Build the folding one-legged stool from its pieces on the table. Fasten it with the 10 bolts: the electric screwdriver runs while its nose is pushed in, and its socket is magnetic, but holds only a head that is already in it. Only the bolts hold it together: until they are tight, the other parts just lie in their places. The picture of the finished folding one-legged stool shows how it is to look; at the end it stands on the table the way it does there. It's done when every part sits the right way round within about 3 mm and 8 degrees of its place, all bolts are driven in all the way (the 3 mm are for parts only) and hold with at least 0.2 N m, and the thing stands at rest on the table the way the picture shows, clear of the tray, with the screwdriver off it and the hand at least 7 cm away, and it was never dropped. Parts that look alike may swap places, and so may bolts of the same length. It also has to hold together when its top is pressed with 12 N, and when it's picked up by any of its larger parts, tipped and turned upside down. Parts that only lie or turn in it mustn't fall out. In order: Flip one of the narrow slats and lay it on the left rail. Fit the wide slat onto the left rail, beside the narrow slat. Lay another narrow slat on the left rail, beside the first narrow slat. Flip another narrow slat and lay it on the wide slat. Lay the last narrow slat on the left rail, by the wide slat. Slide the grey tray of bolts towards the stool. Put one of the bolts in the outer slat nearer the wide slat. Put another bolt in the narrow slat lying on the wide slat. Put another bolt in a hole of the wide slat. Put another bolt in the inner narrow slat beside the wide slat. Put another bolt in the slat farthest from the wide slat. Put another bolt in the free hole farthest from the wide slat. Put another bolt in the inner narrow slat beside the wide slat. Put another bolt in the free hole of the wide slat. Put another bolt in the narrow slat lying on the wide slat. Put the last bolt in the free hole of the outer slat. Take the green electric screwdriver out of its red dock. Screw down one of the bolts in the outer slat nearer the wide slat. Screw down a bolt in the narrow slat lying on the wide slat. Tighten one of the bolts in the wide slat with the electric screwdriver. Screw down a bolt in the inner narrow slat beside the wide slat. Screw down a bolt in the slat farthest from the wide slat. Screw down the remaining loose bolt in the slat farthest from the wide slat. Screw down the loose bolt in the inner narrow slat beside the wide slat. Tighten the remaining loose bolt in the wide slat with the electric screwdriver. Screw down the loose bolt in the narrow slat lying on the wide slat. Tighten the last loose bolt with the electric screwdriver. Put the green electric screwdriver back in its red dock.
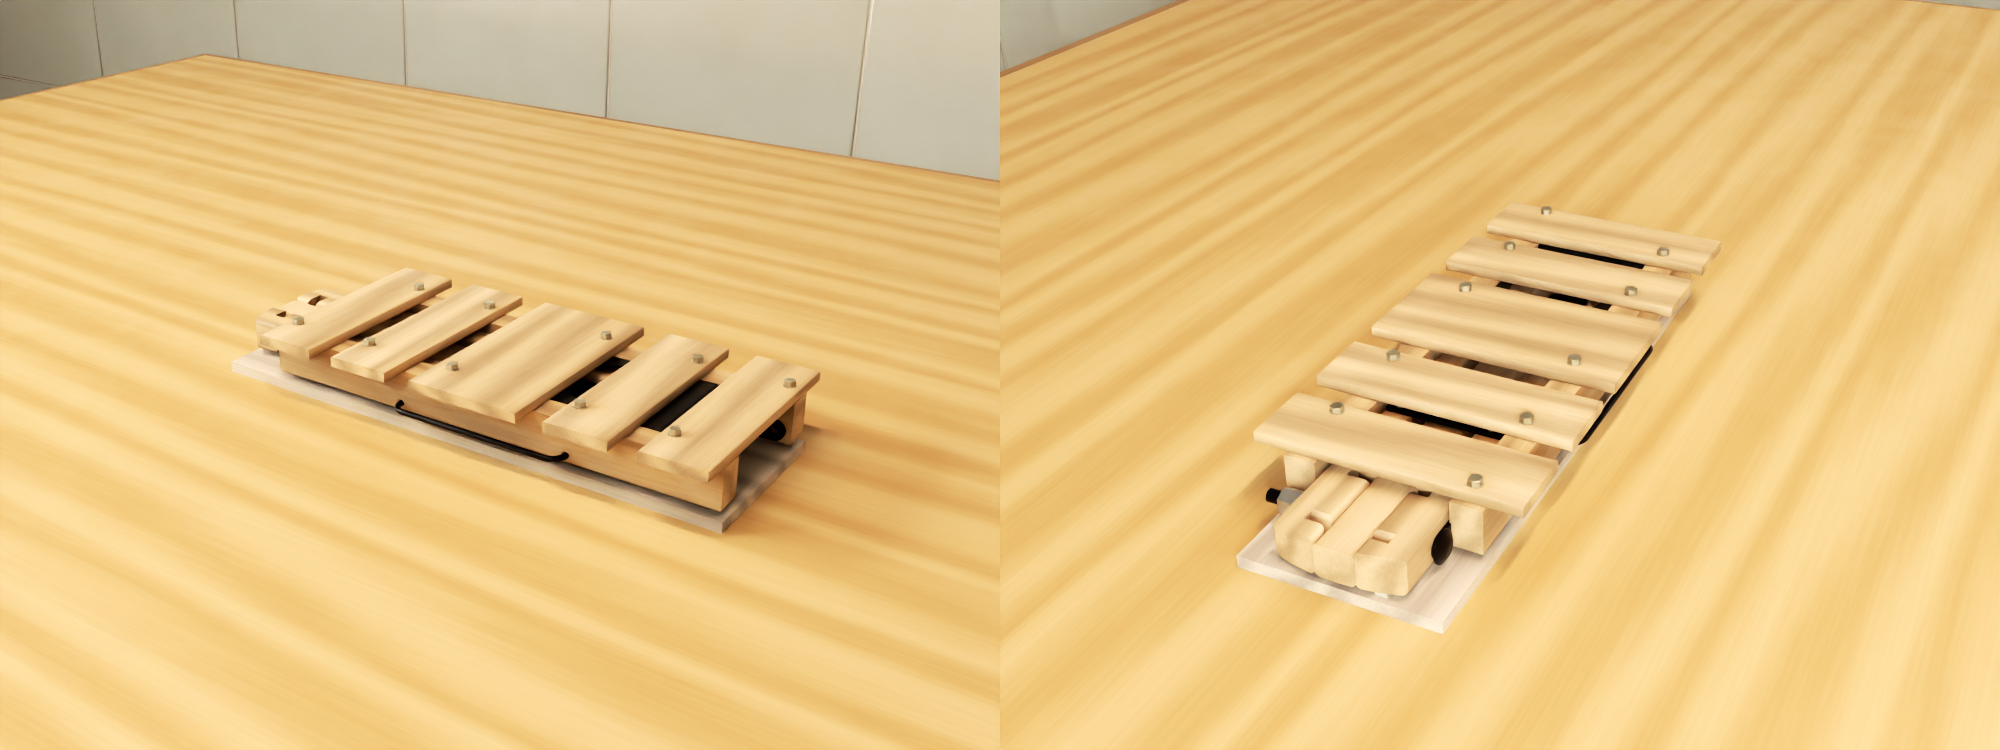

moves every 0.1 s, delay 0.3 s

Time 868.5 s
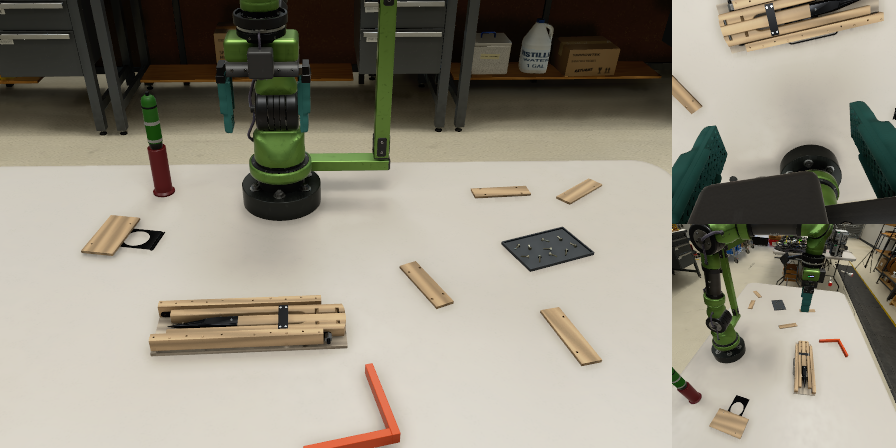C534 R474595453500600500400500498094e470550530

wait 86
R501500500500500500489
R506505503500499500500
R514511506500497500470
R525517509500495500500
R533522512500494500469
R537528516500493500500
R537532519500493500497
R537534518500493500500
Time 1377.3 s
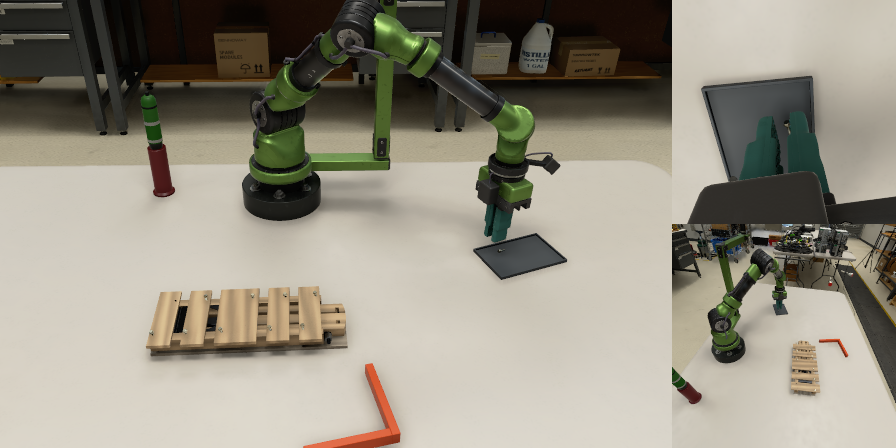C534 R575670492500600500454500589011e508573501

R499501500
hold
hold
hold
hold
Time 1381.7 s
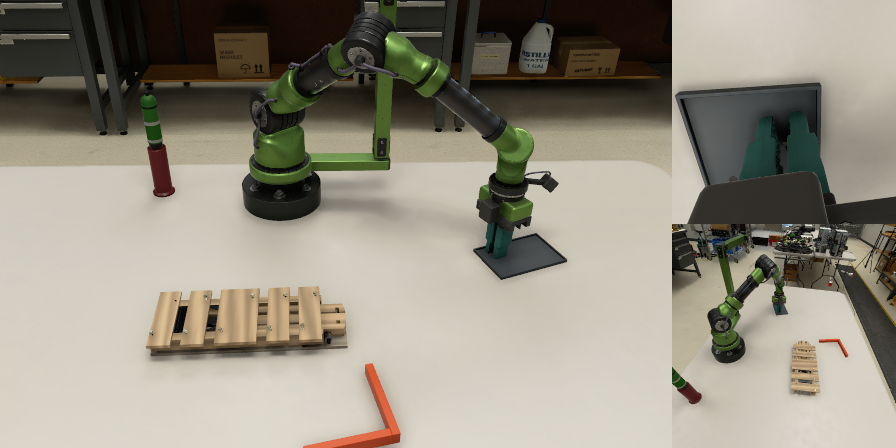C534 R576680493500600500453500588011e512579499

hold
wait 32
R500499500
R499490500
R497479500
R487472496499500501500
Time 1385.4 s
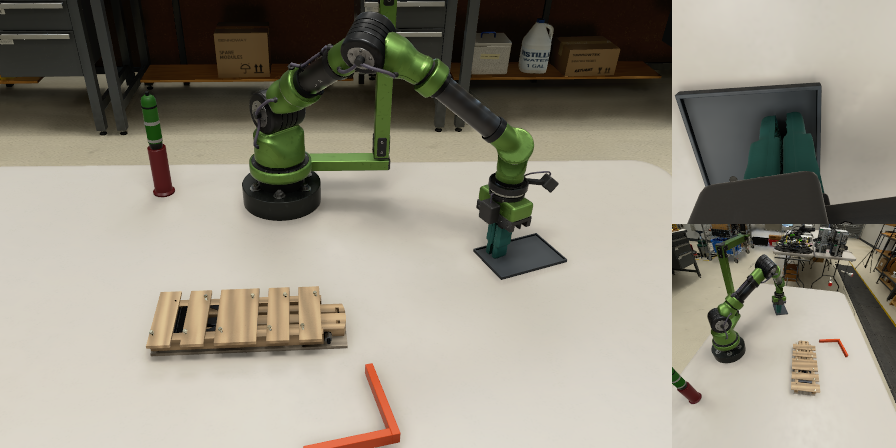C534 R576680493500600500453500588006e512579499

R475470492498500503500
R460474487498500505500
R450480484497499507500
R446484481496499507500e469479510
R446485480496500507500
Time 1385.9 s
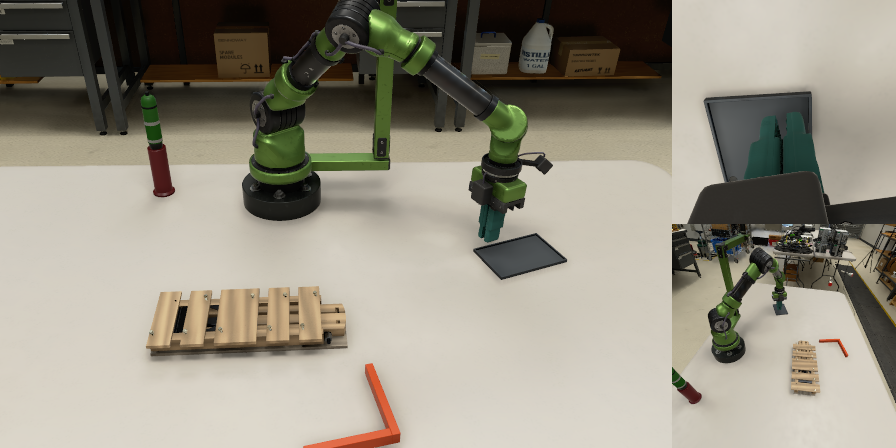C534 R569667491497600498452501588006e506571502

R446486480497500507500
R446488481497499508500
R447490482496499508500
R447490483496499507500
R444490482496500507500
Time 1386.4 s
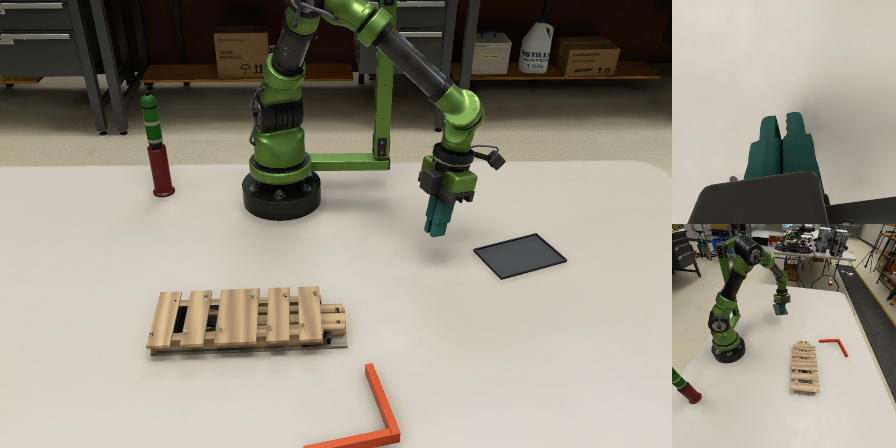C534 R540659481486599492452500588006e490560508

R442491481496500507500
R443493481496499508500
R444494482496499508500
R445494483496500507500
R445495483496500507500
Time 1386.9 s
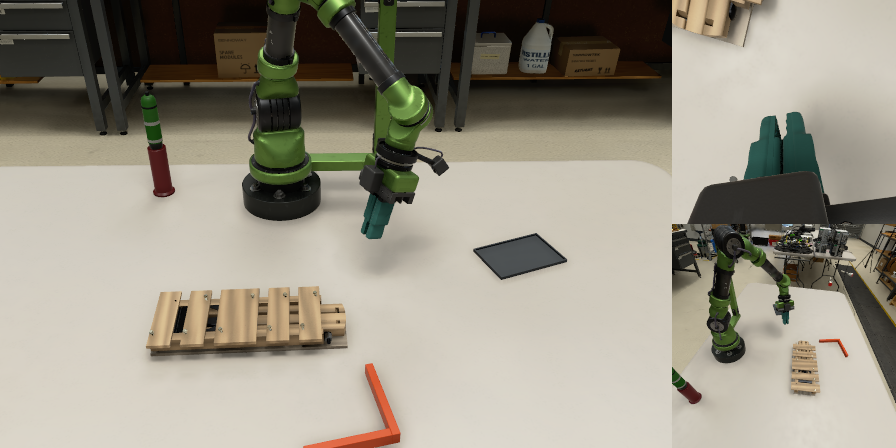C534 R511654471474595484451501587006e479553519

R446497482496499507500
R446499482496499507500
R446500483496500507500
R445500483496500507500
R444502481496499507500
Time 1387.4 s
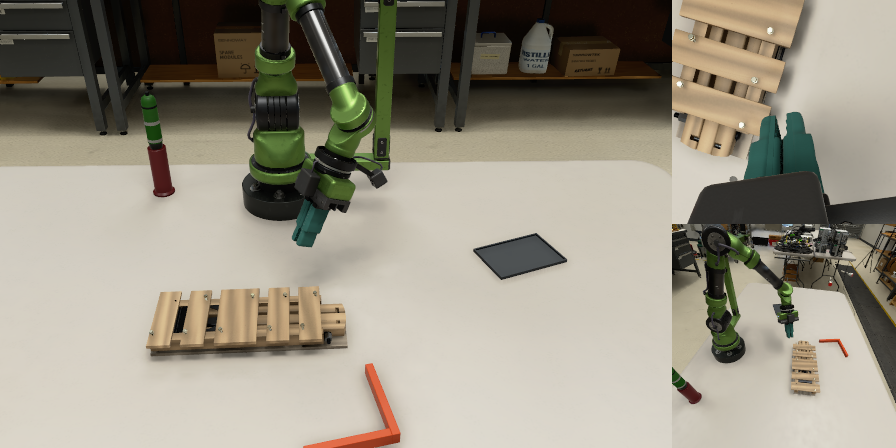C534 R481652462462590477449500586006e474550526

R443504480496499507500
R445505481496500507500
R446505482495500507500e488505483
R448507482495499507500
R453509483495499507500
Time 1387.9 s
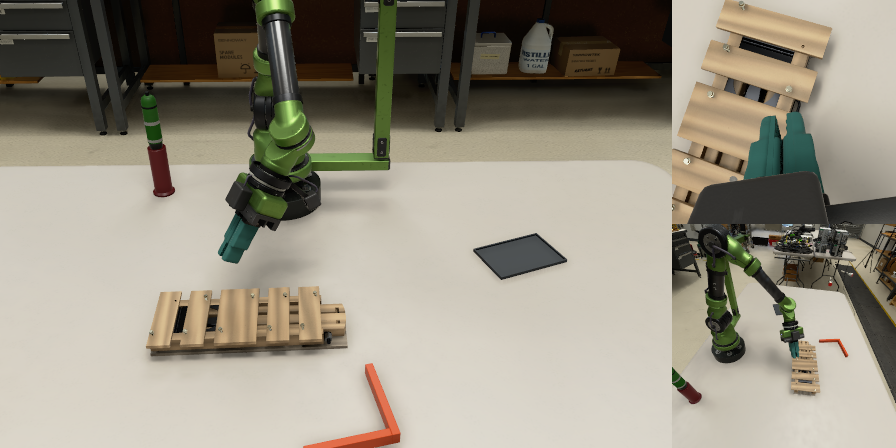C534 R451653452452583471448500586006e470551524

R470517489495499508500
R487523495496500507500
R498521499497500504500
R500514500498500502500
R500508501
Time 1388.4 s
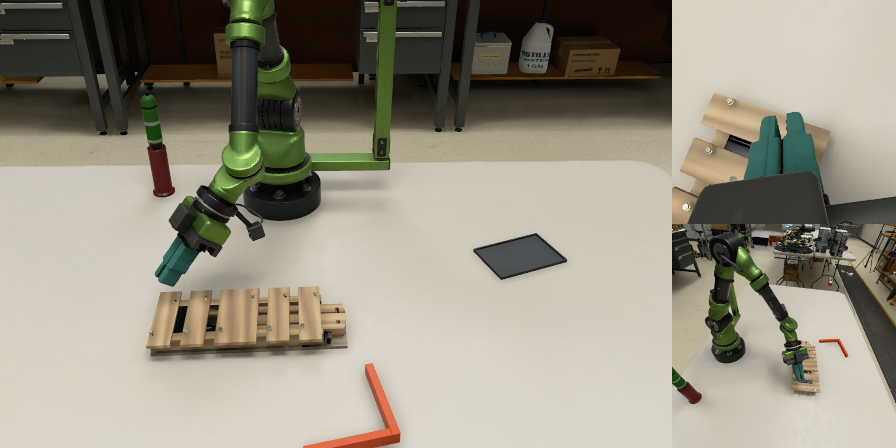C534 R429659445442573465448500585006e464554514

hold
R500501500
hold
hold
hold
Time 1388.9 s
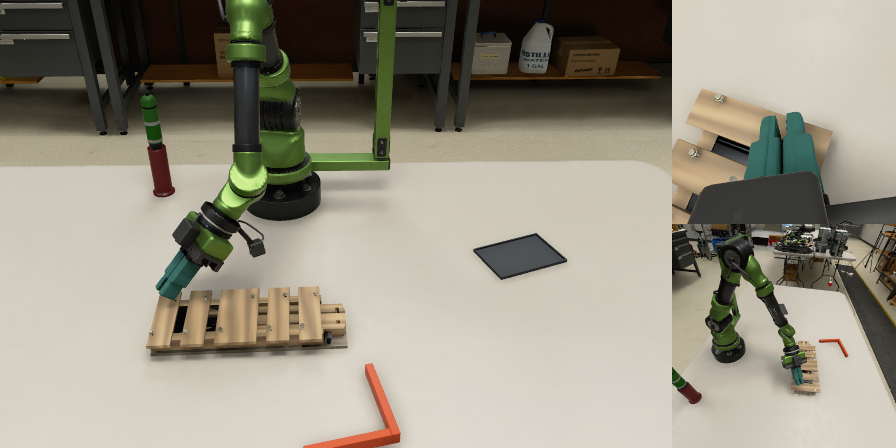C534 R429665445440571463448500585006e464558507

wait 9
R499503501
R499507502
R499507502
R500504502
R500502501
R500502500
R500501500499500503500
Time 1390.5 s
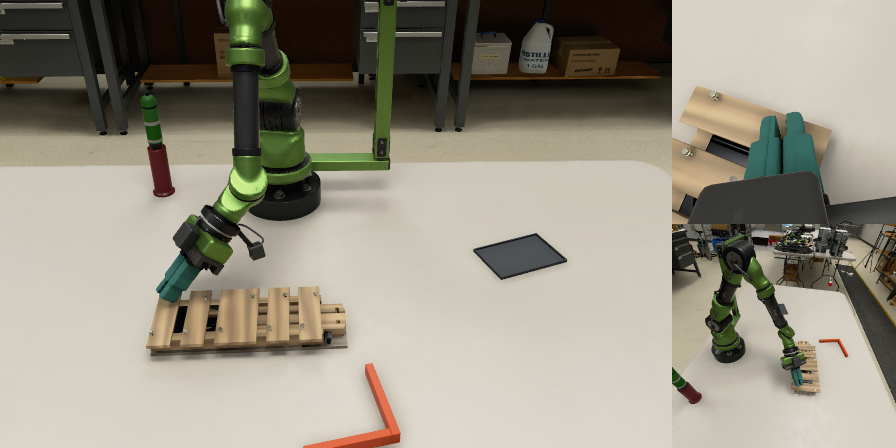C534 R429667446440571463448500585006e464559506

R500500501497500506500
R500500501495500508500
R500500500494500510500
R500500501493500511500
R500501501492500512500
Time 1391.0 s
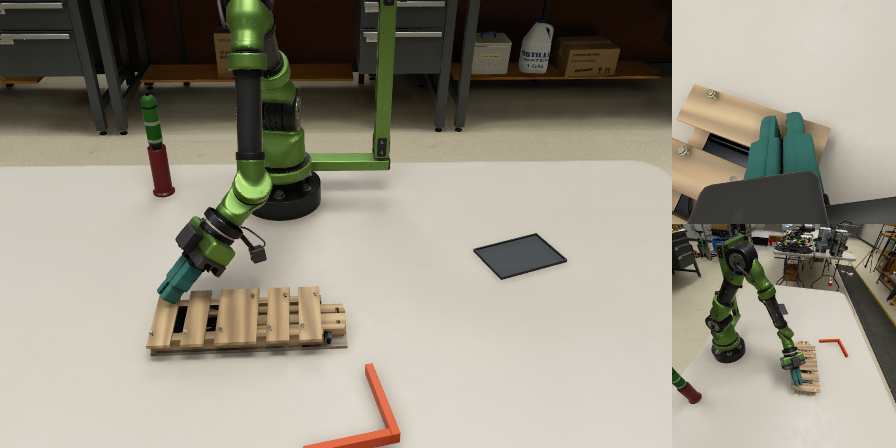C534 R429667446437568462448500585006e465559504

R500501501493500511500
R500502501494500510500
R499502501496501507500
hold
hold
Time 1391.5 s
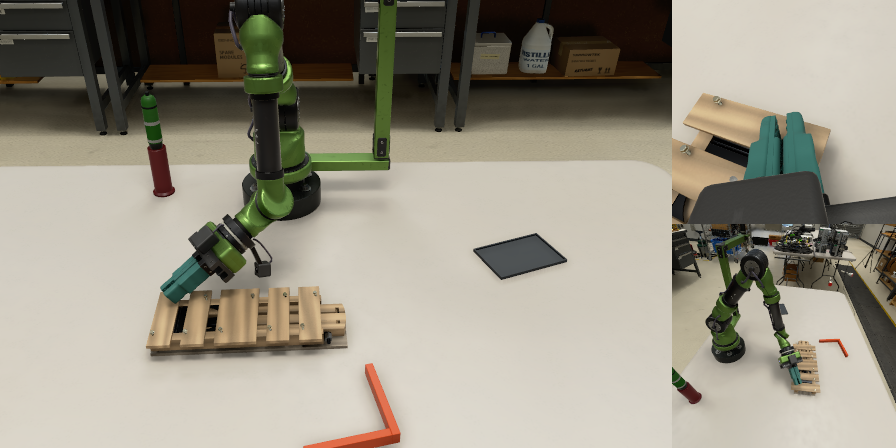C534 R430667447426548454447500585006e470565496

hold
hold
hold
hold
hold
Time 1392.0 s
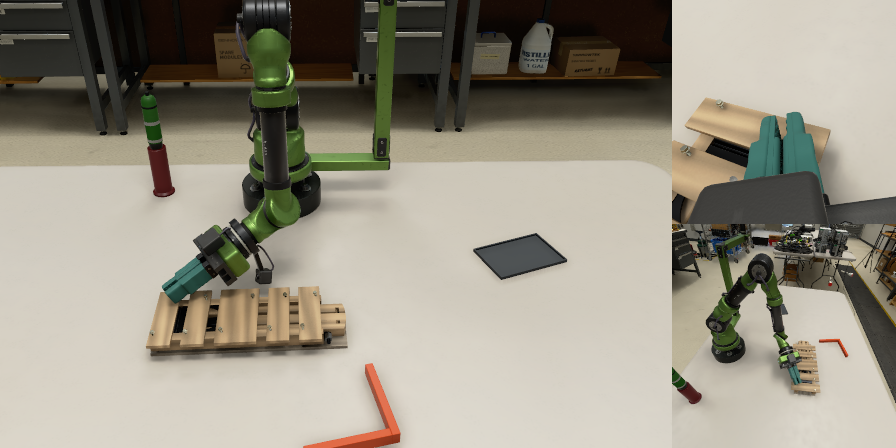C534 R430667447423542452448501585006e472567493

R499502500501500500505
hold
hold
hold
hold
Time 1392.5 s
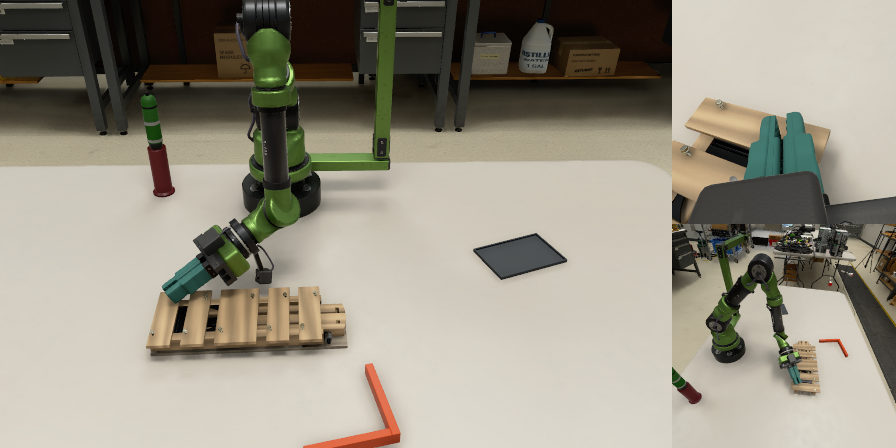C534 R430667447423542452448500585006e472567493

R500500500
hold
hold
hold
hold
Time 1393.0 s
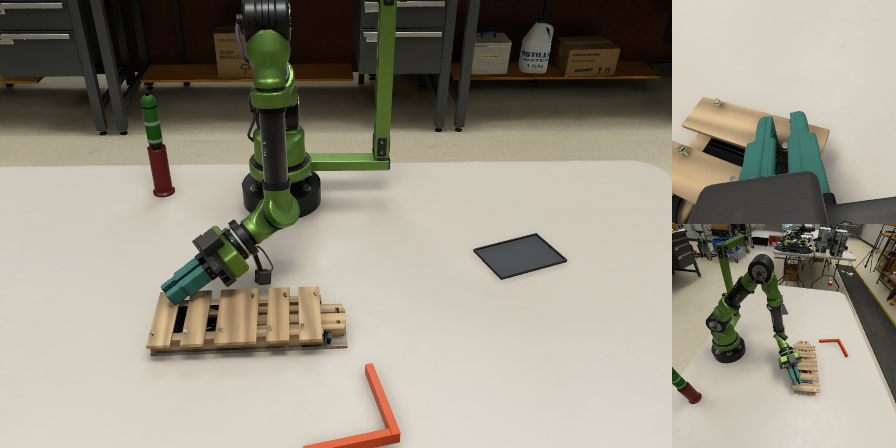C534 R429667447423542453448500585011e472568492

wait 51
R500499500
R501492501501500498500
R502484502502500496503
R504477506507501489500
R505473512512503482525
R501470523511508480500
R494469535509514482528
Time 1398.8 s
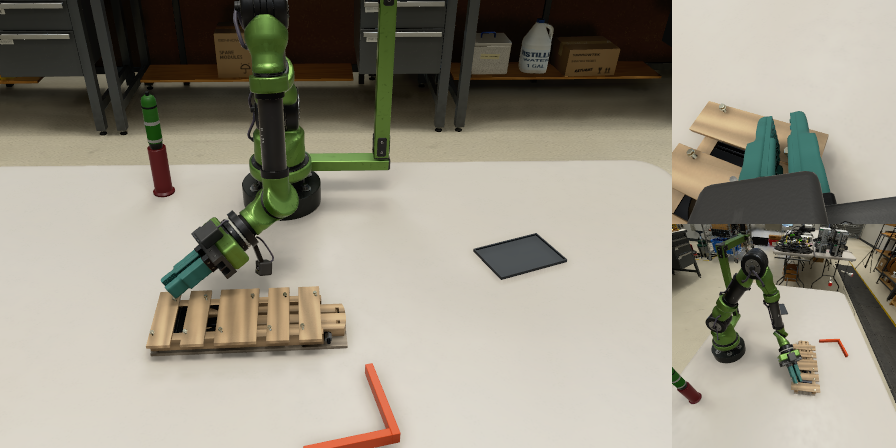C534 R430663448424547454448500585011e471564497

R486471543507518483500
R482474546505520485512
R479476547504521485500
R478477547504522485500
R477480548503522485500
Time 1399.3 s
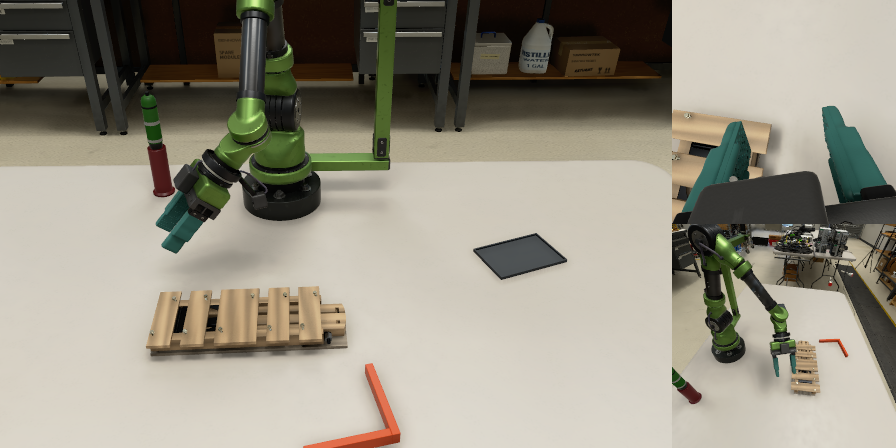C534 R427647464438575478467501594062e468550529

R479483549502521485500
R482487552501520485500
R485489555500519486500
R488491555499518487500
R491492554498518488500
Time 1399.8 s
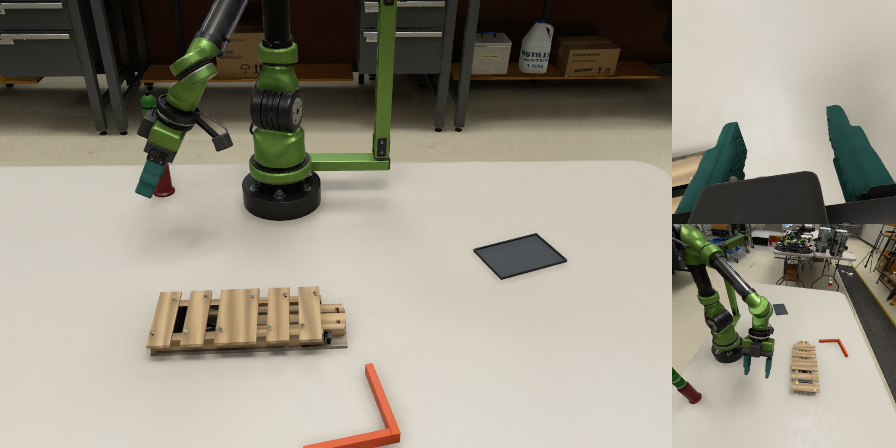C534 R416636489457590501504501600062e471549549

R496494555497518488500
R501495556497518488500
R505496555496518488500
R507497554496518489500
R505501549496516490500
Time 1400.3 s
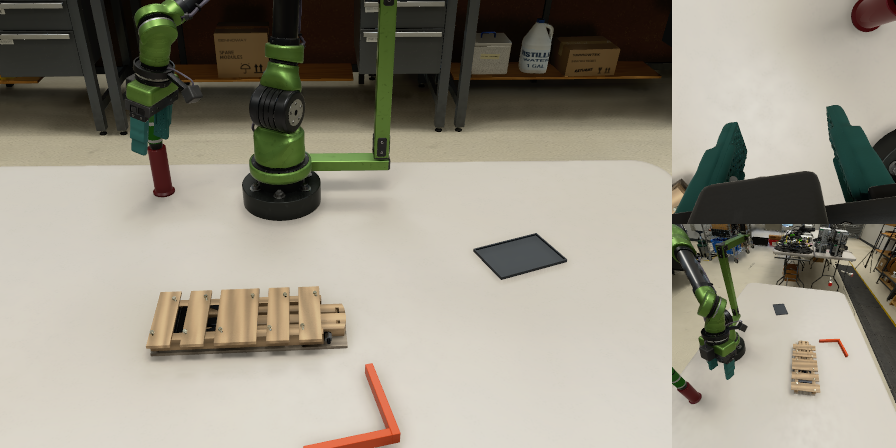C534 R412632517481598506536502593062e477551563

R502504541497512492500
R498506529498507495500
R494507517500503498500
R493506508
R496503503
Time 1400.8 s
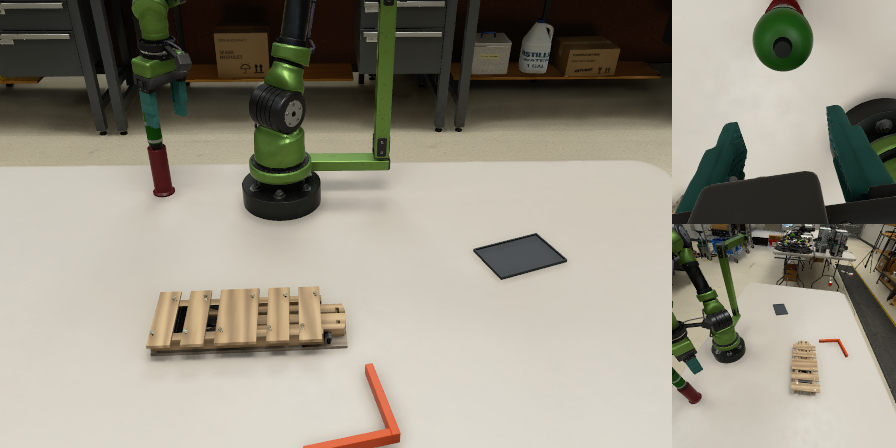C534 R414632542499600500559501581062e485555569

hold
hold
hold
hold
hold
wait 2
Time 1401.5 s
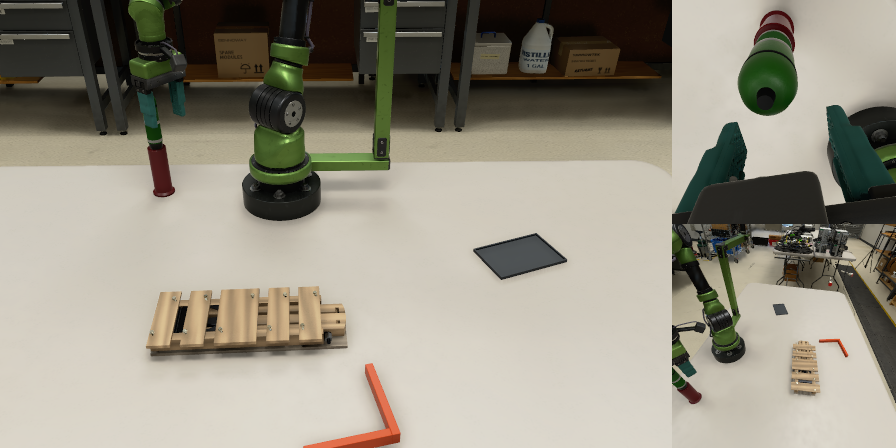C534 R412634545500600500560500580062e483554568

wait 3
R499501500500500500494
R495506503
R490512507500501500488
R486516510
R484516512
R484513512
R485507511
R490503507
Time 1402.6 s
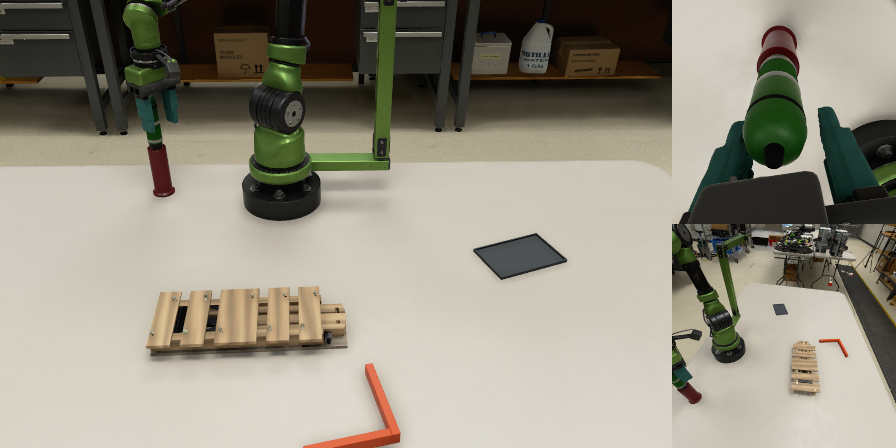C534 R408639548500600500561500579050e479552564

hold
hold
R500500500500499500460
R500500500500500500460
R500500500500500500460
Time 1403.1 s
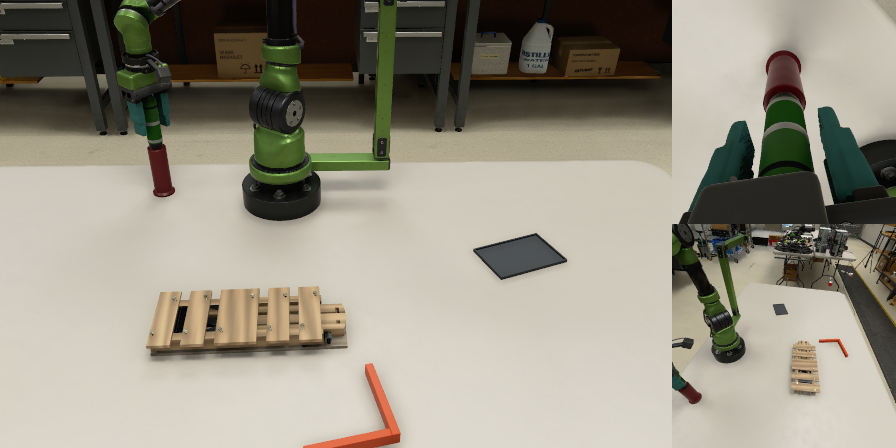C534 R402642552500600500561500579050e472550557

hold
hold
R500500500500500500464
hold
hold
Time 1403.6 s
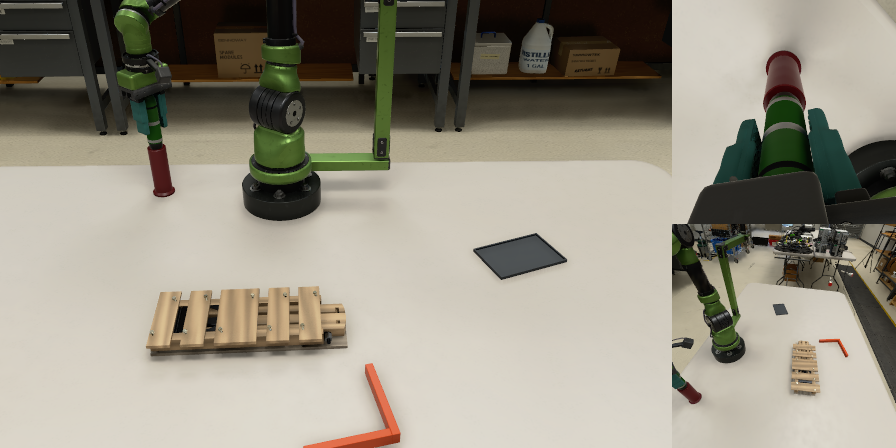C534 R403642552500600500561500580031e472550557

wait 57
R500499500
R500492499
R499481498
R499472499
R500468501
R500468501
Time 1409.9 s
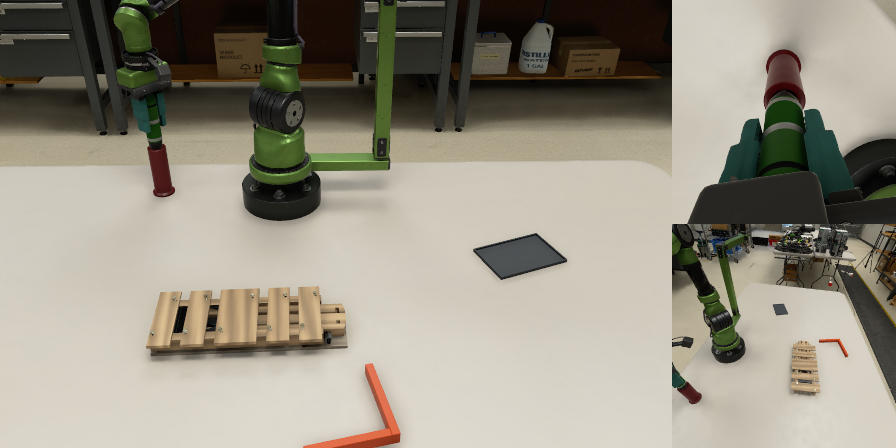C534 R403640552500600500561500580031e473550558

R499469500
R499470499
R500469499
R500469496
R499470490500501500500
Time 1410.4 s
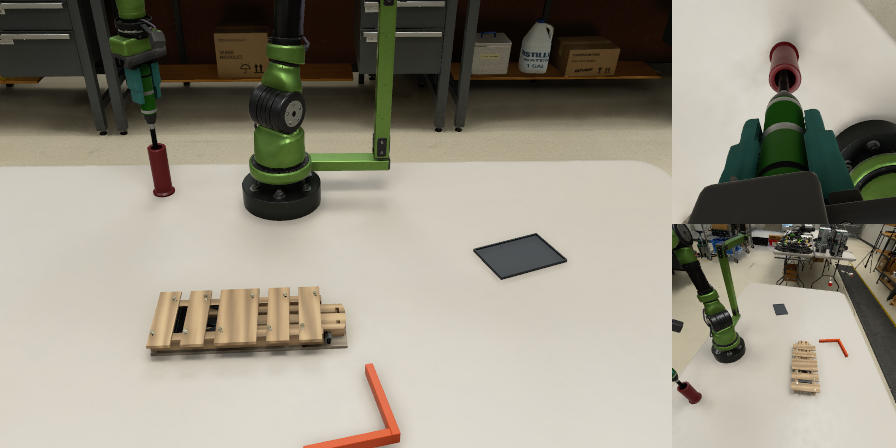C534 R402623552500600500561500580031e478551563

R494478474500502500500
R490489457500503500500
R490495448500503500500
R492495447500503500500
R497495446500504500500
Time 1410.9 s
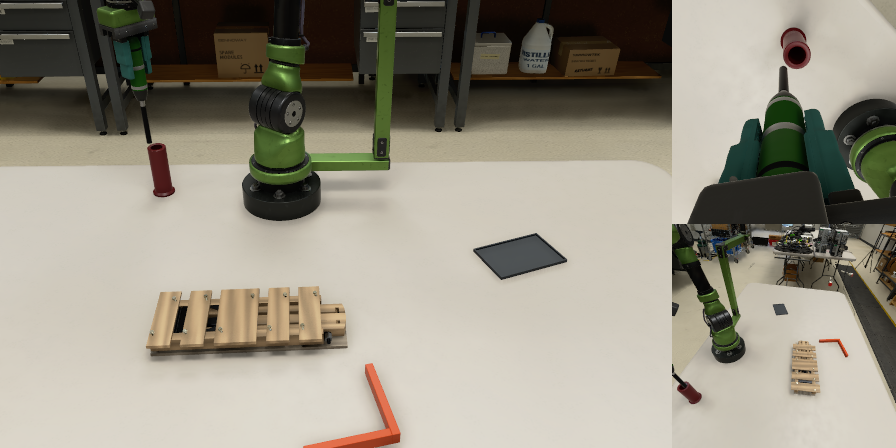C534 R401610544500600500562500578031e478551562

R503496444500504500500
R508497444499504501500
R512498447499504501500
R517501449500504500500
R521503449500504500500
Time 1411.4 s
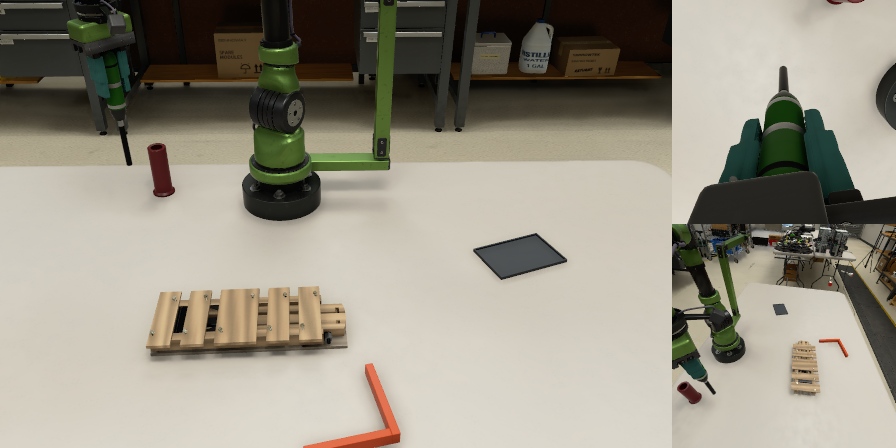C534 R399608515500600501567499574031e469549550

R525505451499504500500
R528507454499504500500
R530509456500504500500
R531510457500505500500
R528513455499505500500
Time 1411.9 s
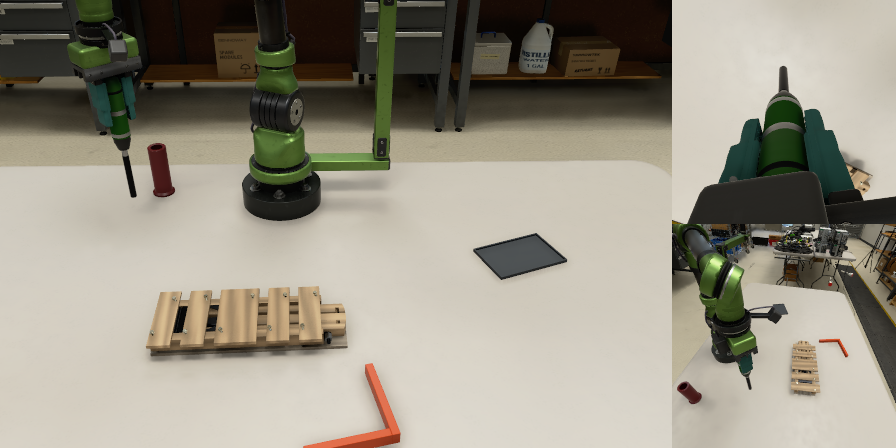C534 R410609488500600500573500569031e466549542

R523517453499504500500
R518518450500504500500
R514517448500504500500
R511517454499504500500
R509519463499503500500
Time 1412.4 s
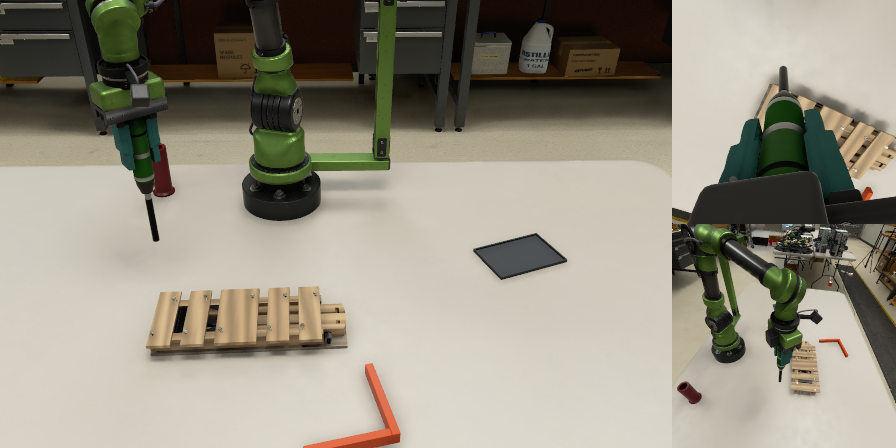C534 R424617464500600500578500563031e464550532

R505518478
R502516491
R500511498
R500506499
hold
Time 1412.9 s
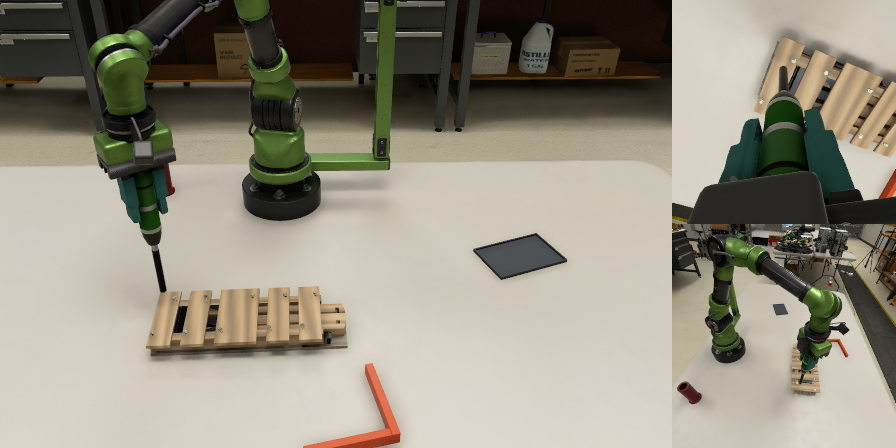C534 R429627445500600500581500558031e461555514

hold
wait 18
R500500501
R499501504
R499502507
R499503509
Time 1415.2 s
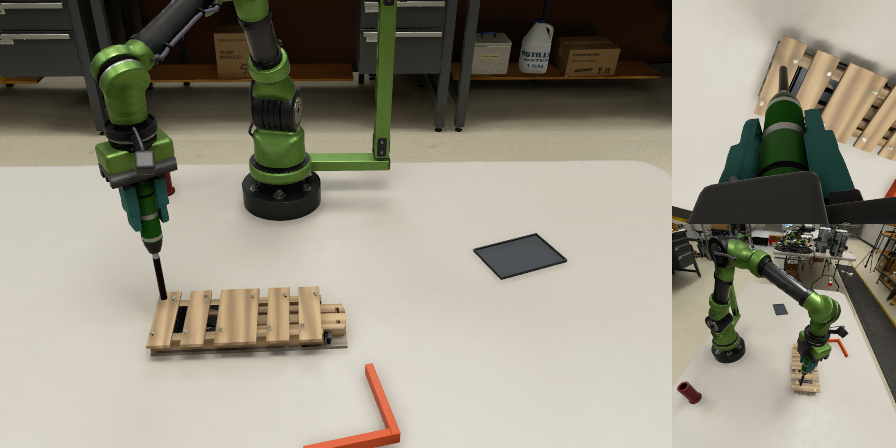C534 R429629444500600500581500558031e461555513

R499505508
R499506505
R500506501
R500505499
R500504499
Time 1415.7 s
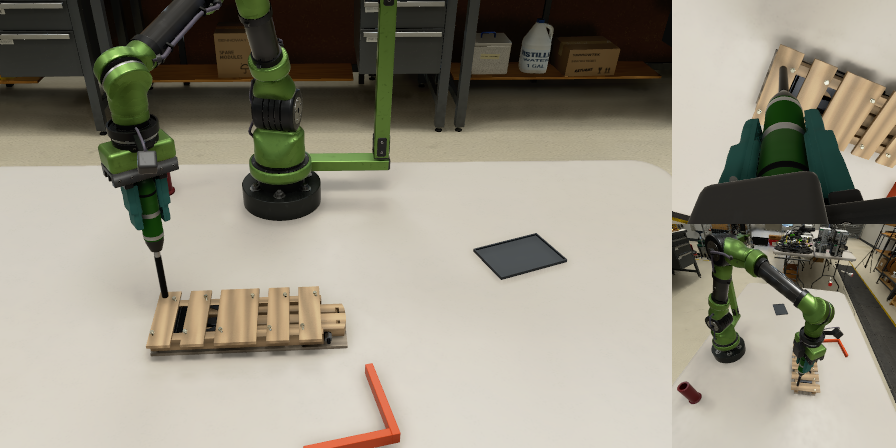C534 R429631448500600500581500558031e462554515

R499503500
R499502501
R499502501
hold
hold
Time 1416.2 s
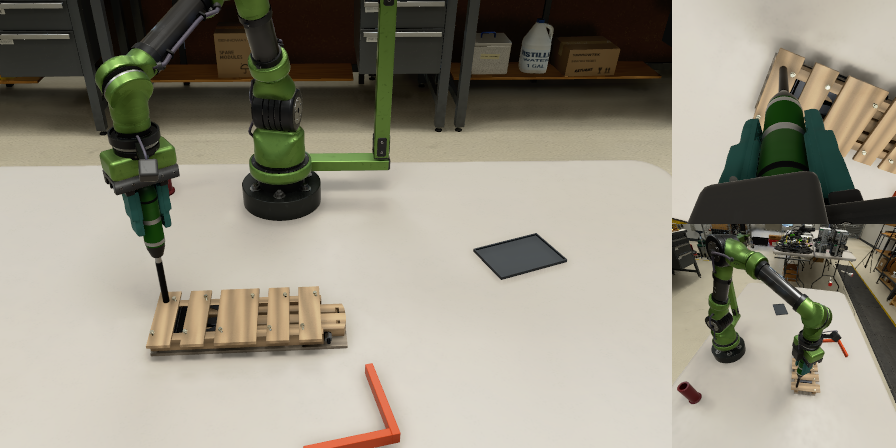C534 R428634448500600500581500558031e461554515

hold
R500501500
R500496500
R500491500
R501489500
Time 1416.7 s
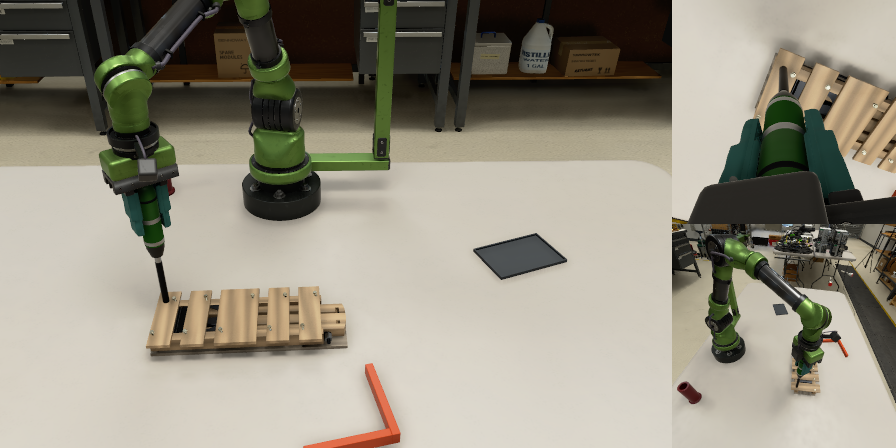C534 R428634448500600500581500558031e461554515

R501492500
R505496499
R508498499
R509500500
R506502500
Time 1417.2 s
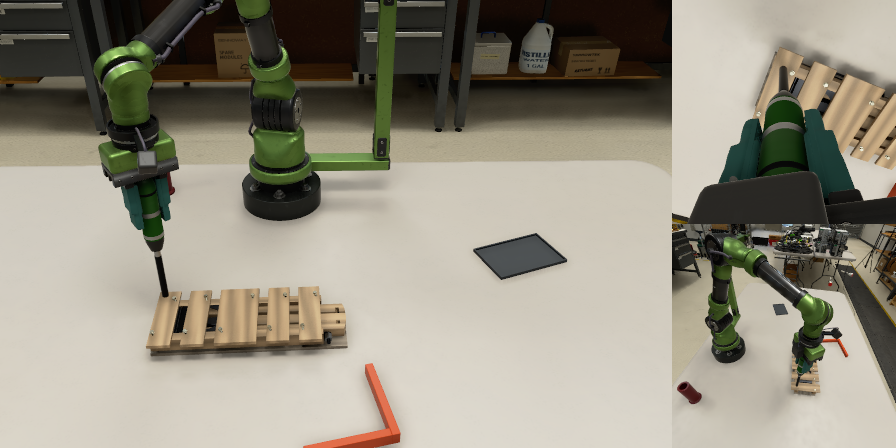C534 R428631448500600500581500558031e462554516

R503502499
R501502499
R500501500
R500502501
R500503501
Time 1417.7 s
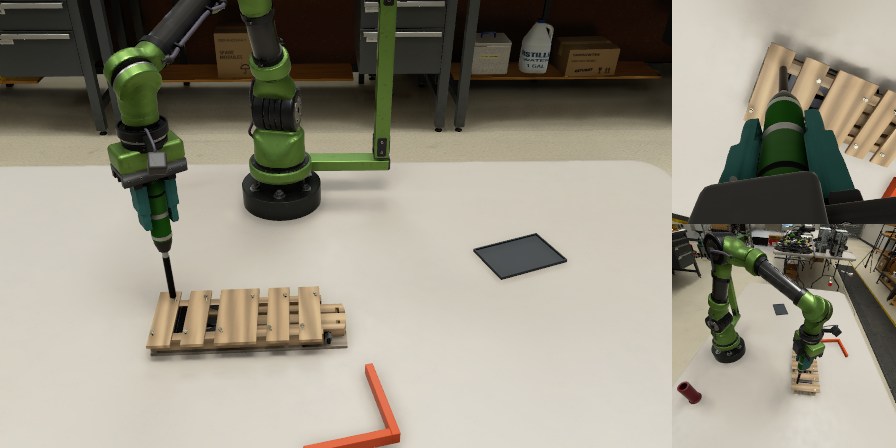C534 R432631448500600500581500558031e463554516

R500505501
R501505501
R501506501
hold
hold
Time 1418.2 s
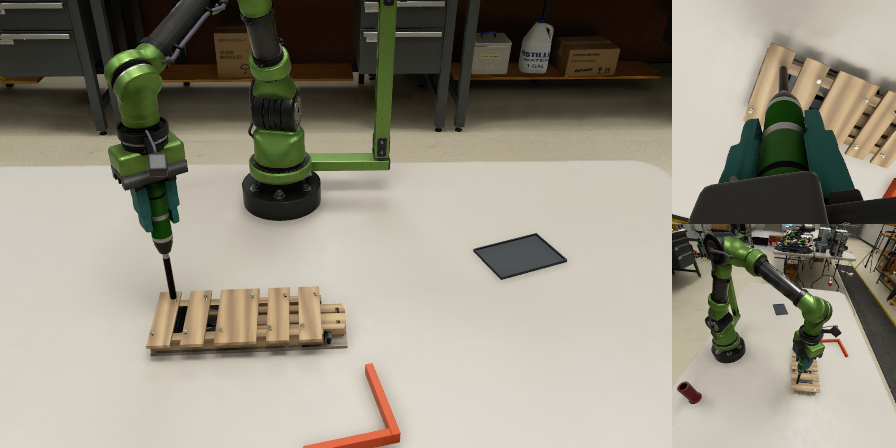C534 R432632448500600500581500558031e463554516

R500502499
R499501499
R500500499
R500499500
R500499500
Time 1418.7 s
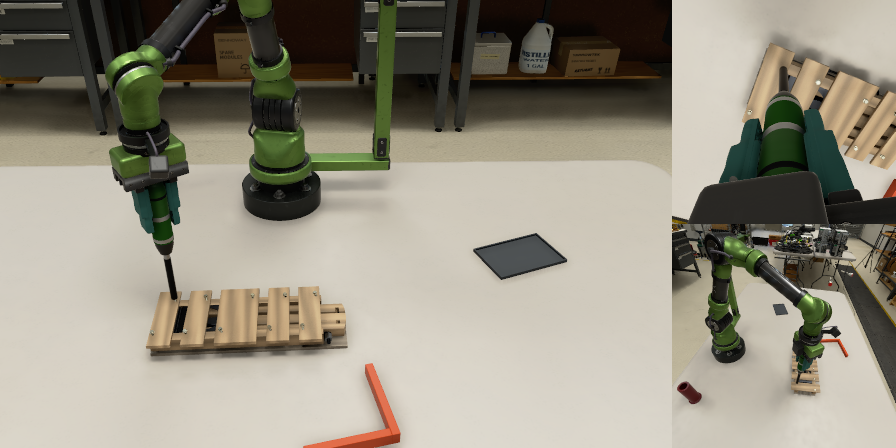C534 R432633448500600500581500558031e463554516

hold
hold
R500501500
hold
hold
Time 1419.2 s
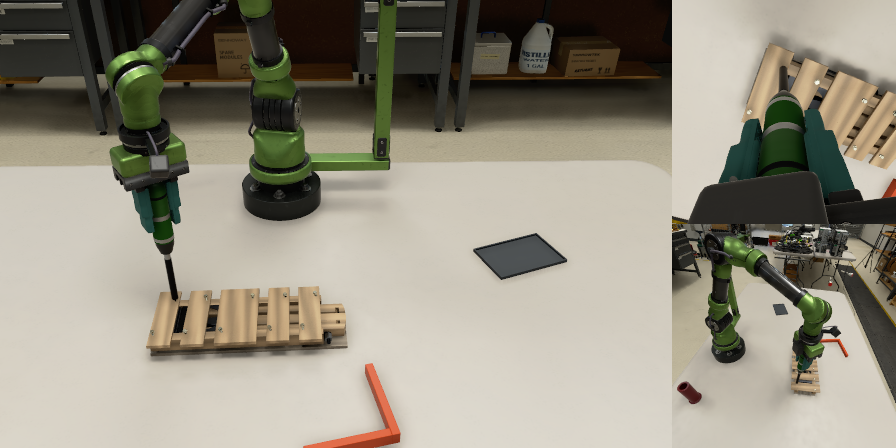C534 R432632448500600500581500558031e463554516

hold
hold
hold
hold
R500502500
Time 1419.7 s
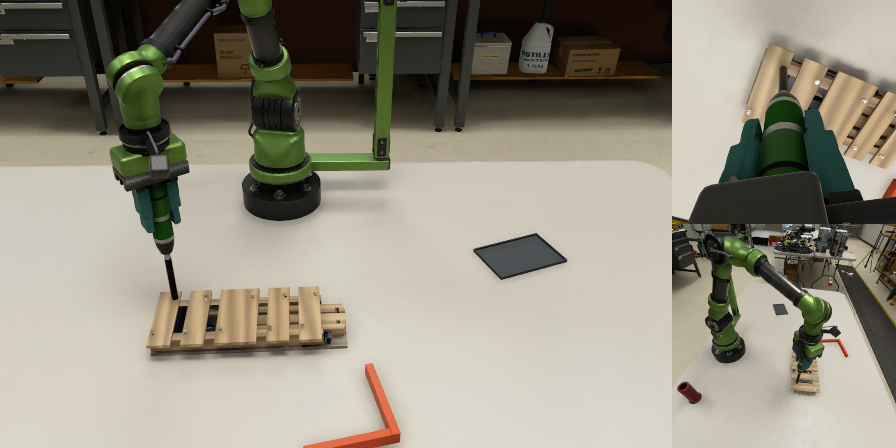C534 R432632448500600500581500558031e463554516

R500503501
R500504501
R500505501
R500505501
hold
